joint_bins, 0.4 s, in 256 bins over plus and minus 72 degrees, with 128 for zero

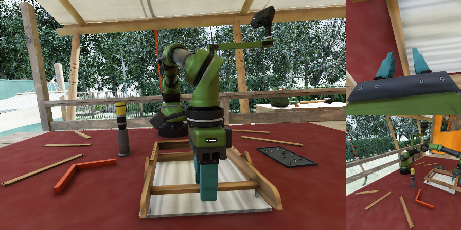R joints -1 60 16 51 -39 84 -104, 573 83 55, -1 0 -100, -100 -7 1, 44. Camera 864 39 243, -99 -4 -16, -4 100 -5

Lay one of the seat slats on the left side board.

128 125 128 126 127 134 125 119
